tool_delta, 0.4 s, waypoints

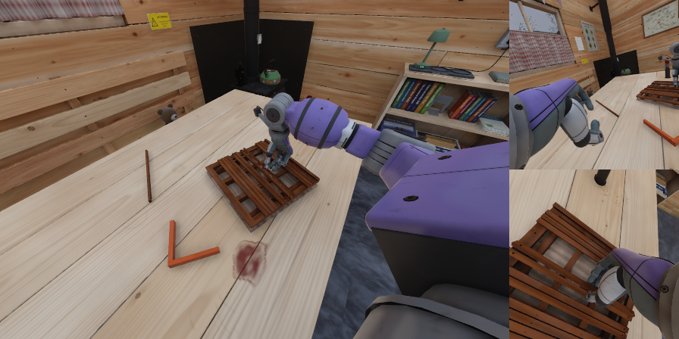R 58 437 449, -39 86 -32, 72 50 47, 17, tips 15 31 124, 24 63 125, 6 63 125, -10 40 65. L -437 268 50, 30 83 47, 19 43 -88, 13, tips 17 -27 106, 18 -67 108, 6 -44 74, -10 -40 66. Base. Head -37 45. Camera 501, 0 71 70, 100 0 0

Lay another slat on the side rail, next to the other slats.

R499489474500500500505t500497500i500502500m500502500r500500501 L500500500500500500501t500500500i500500500m500500500r500500500 B500500500
